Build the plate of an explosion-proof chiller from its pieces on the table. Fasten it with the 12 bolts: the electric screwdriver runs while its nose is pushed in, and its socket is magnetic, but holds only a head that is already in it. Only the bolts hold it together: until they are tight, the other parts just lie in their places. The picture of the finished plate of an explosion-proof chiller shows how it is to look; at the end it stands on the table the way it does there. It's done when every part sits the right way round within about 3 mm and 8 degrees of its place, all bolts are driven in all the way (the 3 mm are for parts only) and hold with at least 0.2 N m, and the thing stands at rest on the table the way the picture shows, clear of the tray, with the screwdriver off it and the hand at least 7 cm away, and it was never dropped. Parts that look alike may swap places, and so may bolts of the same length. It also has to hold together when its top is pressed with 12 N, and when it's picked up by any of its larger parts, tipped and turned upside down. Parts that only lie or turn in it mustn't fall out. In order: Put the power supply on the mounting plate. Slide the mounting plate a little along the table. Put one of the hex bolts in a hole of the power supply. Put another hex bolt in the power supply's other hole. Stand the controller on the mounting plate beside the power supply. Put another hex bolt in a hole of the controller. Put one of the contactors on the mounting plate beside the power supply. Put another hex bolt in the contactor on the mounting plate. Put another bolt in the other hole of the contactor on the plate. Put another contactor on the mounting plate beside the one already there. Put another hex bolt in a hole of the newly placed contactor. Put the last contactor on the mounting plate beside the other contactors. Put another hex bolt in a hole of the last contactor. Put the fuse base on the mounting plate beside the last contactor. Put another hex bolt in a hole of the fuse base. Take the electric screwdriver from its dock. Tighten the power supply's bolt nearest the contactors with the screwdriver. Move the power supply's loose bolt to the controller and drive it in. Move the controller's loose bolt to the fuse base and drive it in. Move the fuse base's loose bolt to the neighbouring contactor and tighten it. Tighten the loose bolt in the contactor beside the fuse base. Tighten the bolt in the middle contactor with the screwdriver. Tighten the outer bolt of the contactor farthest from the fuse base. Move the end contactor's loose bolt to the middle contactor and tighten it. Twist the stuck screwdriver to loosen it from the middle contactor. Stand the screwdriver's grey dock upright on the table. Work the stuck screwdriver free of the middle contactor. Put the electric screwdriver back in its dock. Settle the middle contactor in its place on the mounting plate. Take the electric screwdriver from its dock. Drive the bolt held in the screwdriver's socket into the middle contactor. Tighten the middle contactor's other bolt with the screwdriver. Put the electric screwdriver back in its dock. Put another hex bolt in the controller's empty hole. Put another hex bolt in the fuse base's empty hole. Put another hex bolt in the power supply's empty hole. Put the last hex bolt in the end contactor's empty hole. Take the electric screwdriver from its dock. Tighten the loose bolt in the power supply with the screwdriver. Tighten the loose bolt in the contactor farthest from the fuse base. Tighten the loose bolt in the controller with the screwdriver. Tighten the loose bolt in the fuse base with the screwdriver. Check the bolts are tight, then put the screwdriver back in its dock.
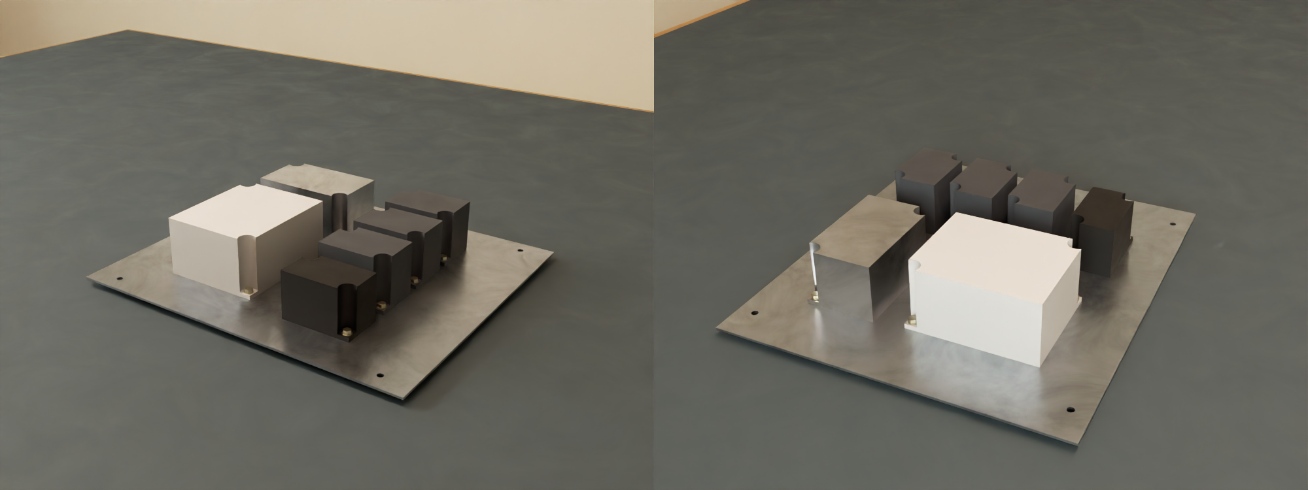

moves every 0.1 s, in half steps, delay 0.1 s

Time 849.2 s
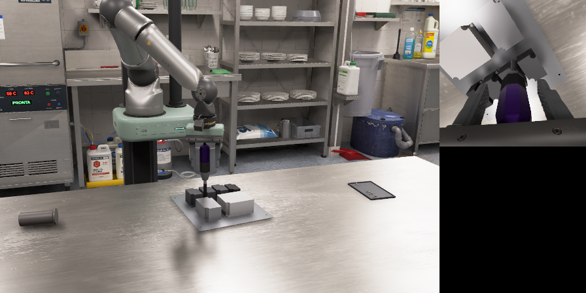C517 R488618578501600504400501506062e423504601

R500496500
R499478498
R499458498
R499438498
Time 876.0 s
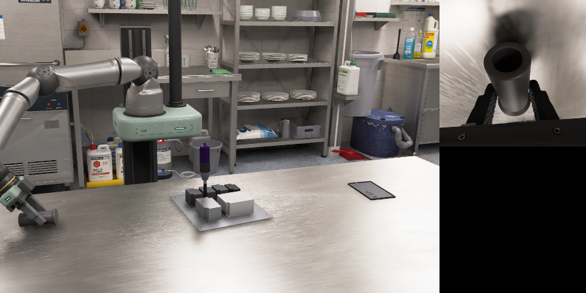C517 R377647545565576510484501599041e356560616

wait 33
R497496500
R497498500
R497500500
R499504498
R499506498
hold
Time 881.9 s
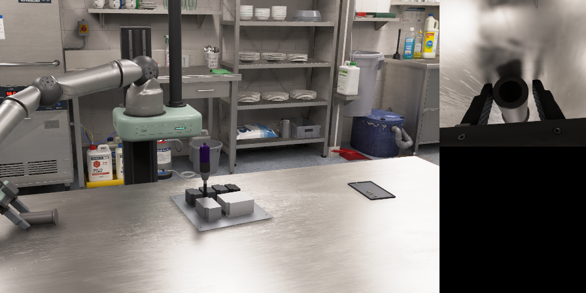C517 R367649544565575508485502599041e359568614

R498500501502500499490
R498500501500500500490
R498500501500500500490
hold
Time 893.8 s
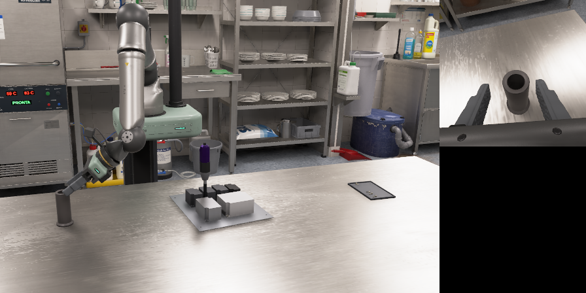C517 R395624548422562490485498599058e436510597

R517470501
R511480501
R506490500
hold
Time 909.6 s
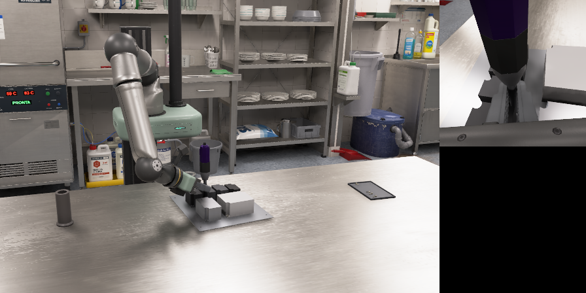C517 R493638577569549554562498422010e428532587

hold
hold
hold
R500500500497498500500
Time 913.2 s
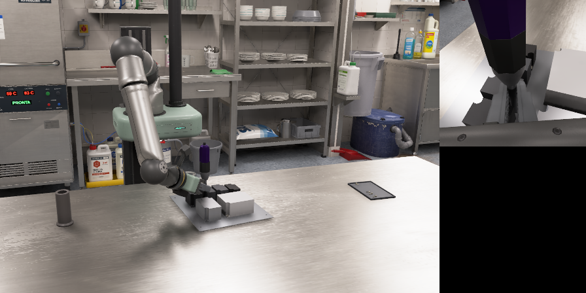C517 R493638577561549563572498431010e432534586

hold
hold
hold
hold
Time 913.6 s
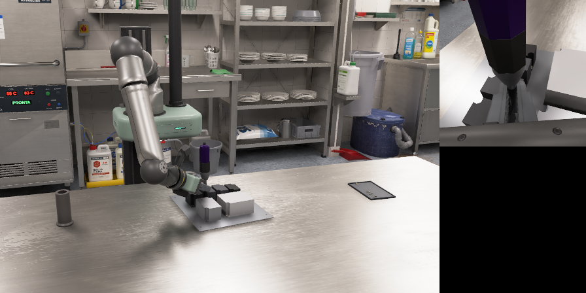C517 R493638577561549563572498431010e432534586

hold
hold
hold
hold
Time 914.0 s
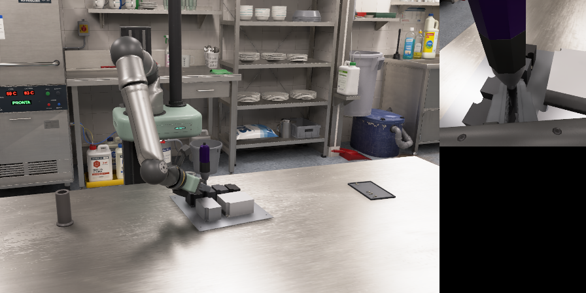C517 R493638577561549563572498431010e432534586

hold
hold
hold
hold
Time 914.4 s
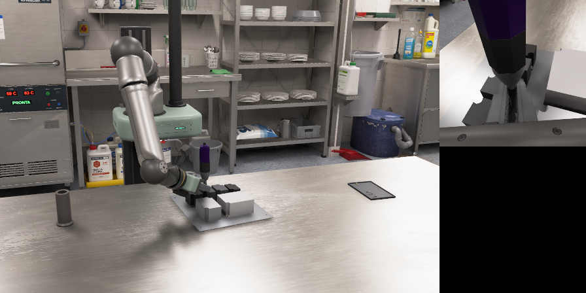C517 R493638577561549563572498431010e432534586

hold
hold
hold
hold
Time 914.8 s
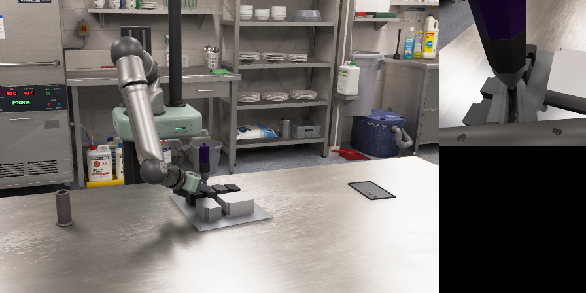C517 R493638577561549563572498431010e432534586

hold
hold
hold
hold
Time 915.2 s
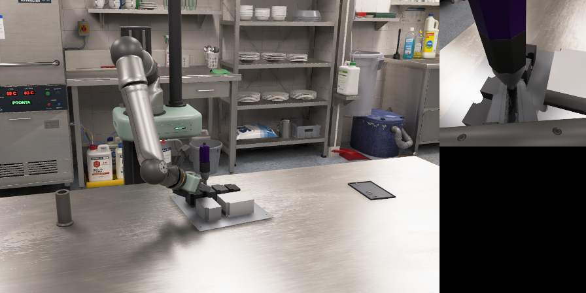C517 R493638577561549563572498431010e432534586

hold
R500500500497498497500
R500500500497492497500
R498500501497488497500
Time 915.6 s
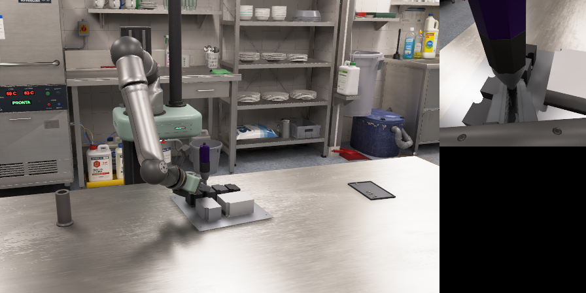C517 R493638577561549563573498431010e432534586

R500500500497488497500
R500500500497486497500
R500500500497486497500
R498500501497486497500
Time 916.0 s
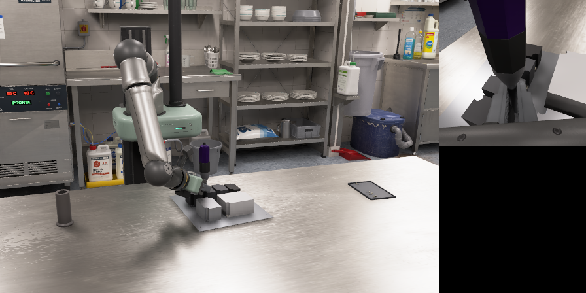C517 R493638577554548569579498439010e435536586

R499498498497486497500
R499498498497488497500
hold
hold
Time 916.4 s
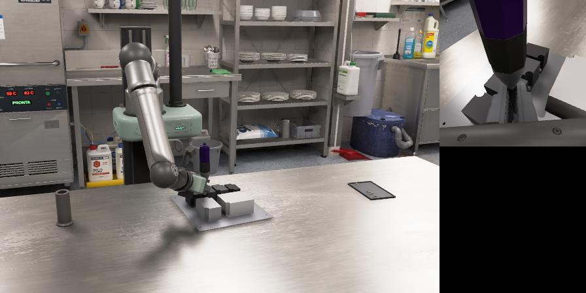C517 R493638578547548574585498447010e438538586

hold
hold
hold
hold
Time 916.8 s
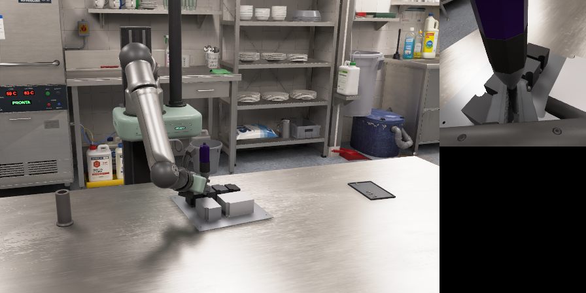C517 R493638578547548574585497448010e438538586

hold
hold
hold
hold
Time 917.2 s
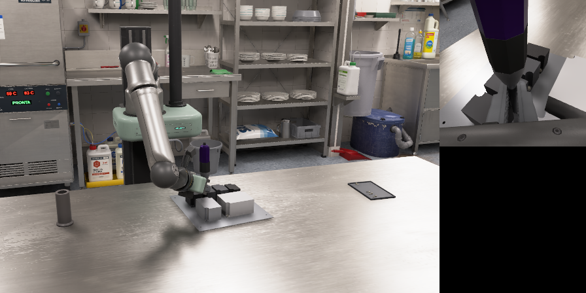C517 R493638578547548574585497448010e438538586

hold
hold
hold
hold
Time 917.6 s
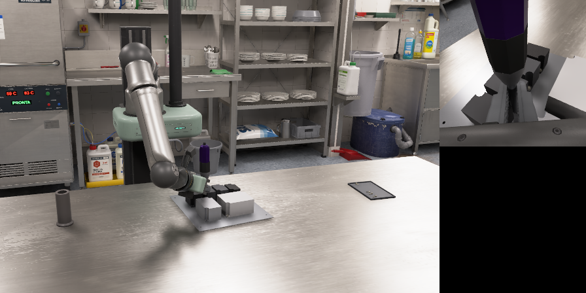C517 R493638578547548574585497448010e438538586

hold
hold
hold
hold
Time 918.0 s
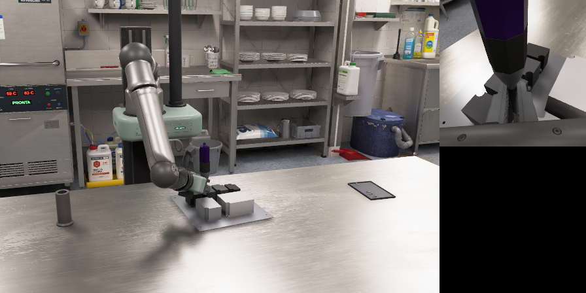C517 R493638578547548574585497448010e438538586

hold
hold
hold
hold
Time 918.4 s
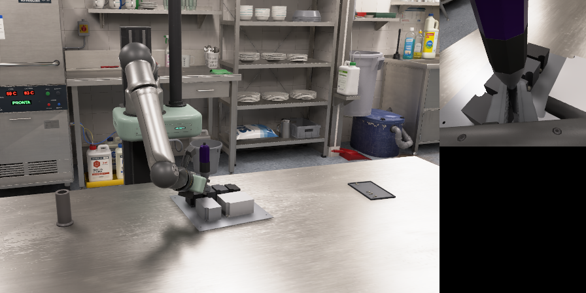C517 R493638578547548574585497448010e438538586

hold
hold
hold
hold
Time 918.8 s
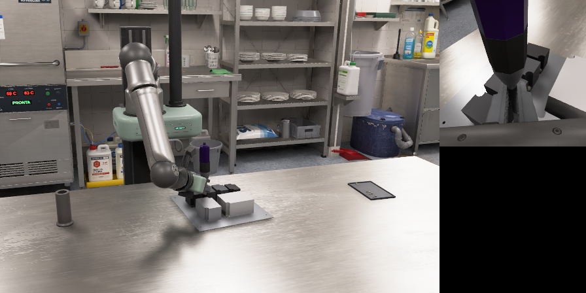C517 R493638578547548574585497448010e438538586

hold
hold
hold
hold
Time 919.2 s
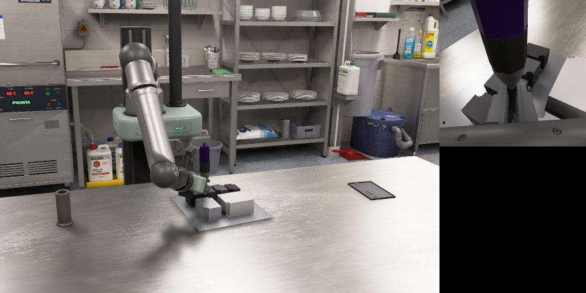C517 R493638578547548574585497448010e438538586

hold
hold
hold
hold
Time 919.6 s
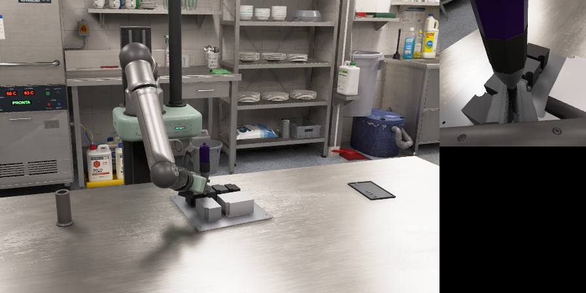C517 R493638578547548574585497448010e438538586

hold
hold
hold
hold
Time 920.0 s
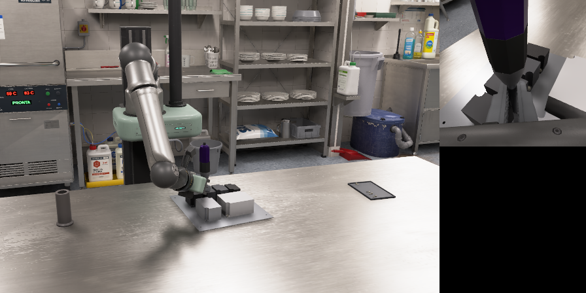C517 R493638578547548574585497448010e438538586

hold
hold
hold
hold
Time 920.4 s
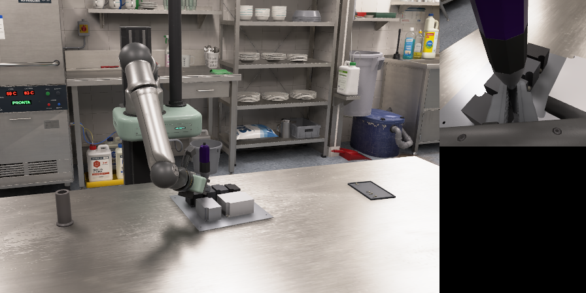C517 R493638578547548574585497448010e438538586

hold
hold
hold
hold
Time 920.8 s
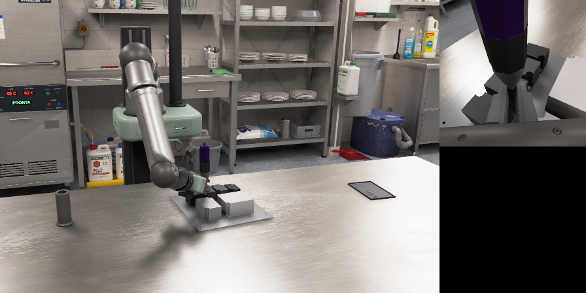C517 R493638578547548574585497448010e438538586

hold
hold
hold
R500500500499506498500
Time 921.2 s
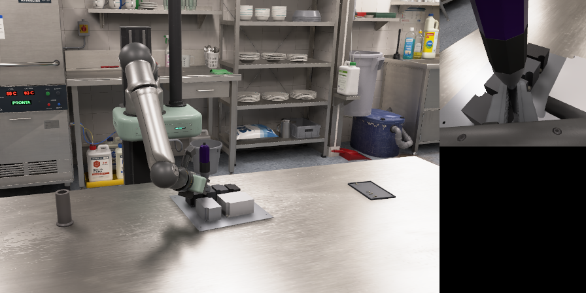C517 R493638578547548574585497448010e438538586

R502500499499514498500
R502500499499518498500
R502500499497518497500
R502500499497512497500
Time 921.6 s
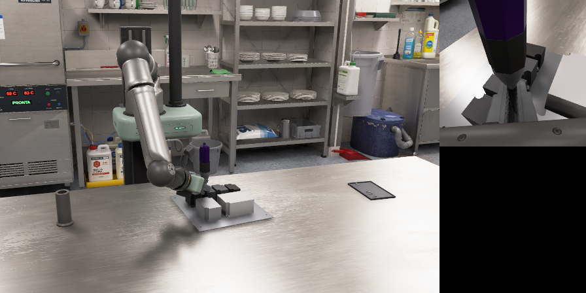C517 R493638577553549570580498441010e436536586

hold
hold
hold
R502500499497502497500
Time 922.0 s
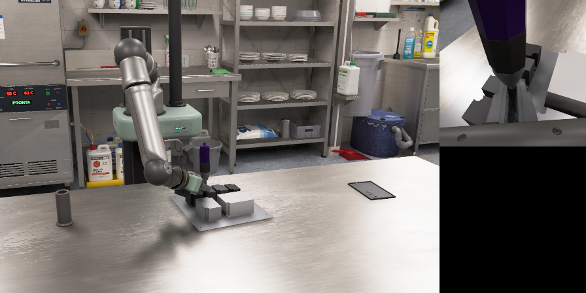C517 R493638577556549567577498437010e435535586

hold
hold
hold
hold
